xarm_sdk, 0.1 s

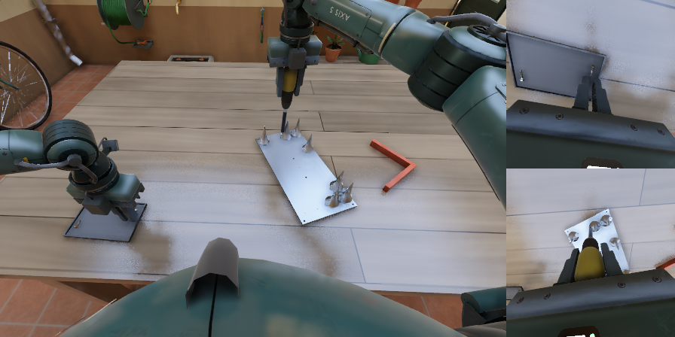R 617 -166 169, 2 0 -100, -1 -100 0, 35. L 387 231 28, 0 1 -100, -21 -98 -1, 7. Base. Camera 107 -10 463, 66 -8 -75, -13 -99 0
right.set_servo_cartesian([617.1, -165.8, 169.0, 179.9, -1.0, -0.3])
right.set_gripper_position(268)
left.set_servo_cartesian([386.6, 231.3, 27.8, -179.7, 0.3, -12.0])
left.set_gripper_position(57)
base.move(0.0, 0.0, 0.0)

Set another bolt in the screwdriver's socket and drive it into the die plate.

right.set_servo_cartesian([617.0, -166.8, 164.0, 179.9, -1.0, -0.3])
right.set_gripper_position(6)
left.set_servo_cartesian([386.7, 231.3, 27.6, -179.7, 0.3, -12.0])
left.set_gripper_position(67)
base.move(0.0, -0.1, 0.0)
